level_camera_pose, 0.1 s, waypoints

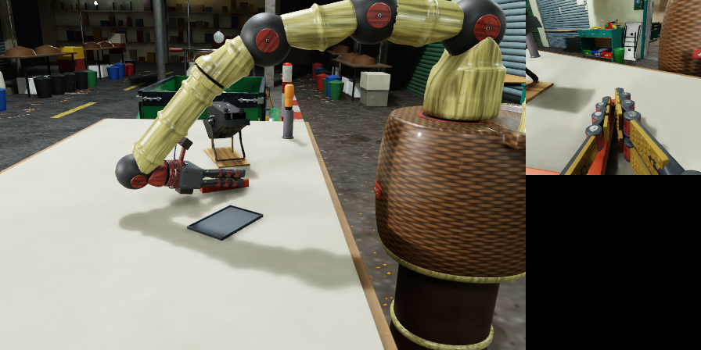R -66 367 1089, 81 22 55, 56 0 -83, 5. Base. Camera 400, 0 31 95, 100 -1 0
R483592522581522555556500417005 B500500500

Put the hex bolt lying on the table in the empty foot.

R483588522581522555556500417000 B500501500
